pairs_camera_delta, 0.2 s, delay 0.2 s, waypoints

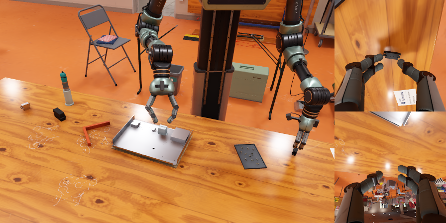R -17 27 972, 2 100 1, 100 -2 5, 33, tips 0 -26 145, 12 25 147, -12 25 147. L 572 136 1170, -3 83 55, 45 -48 75, 31, tips 0 25 146, 12 -24 147, -12 -23 146. Base. Camera 827, 2 -82 -57

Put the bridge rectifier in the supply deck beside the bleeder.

R: position x=+0 y=+0 z=+0 grip=-1 thumb thumb_x=+0 thumb_y=+0 thumb_z=+0 index index_x=+0 index_y=+0 index_z=+0 middle middle_x=+0 middle_y=+0 middle_z=+0 | L: position x=+2 y=-3 z=+5 rotation rx=+3.6 ry=-23.5 rz=-20.1 grip=+1 thumb thumb_x=+0 thumb_y=+0 thumb_z=+0 index index_x=+0 index_y=+0 index_z=+0 middle middle_x=+0 middle_y=+0 middle_z=+0 | base forward=+0 left=+0 turn_left=+0.0
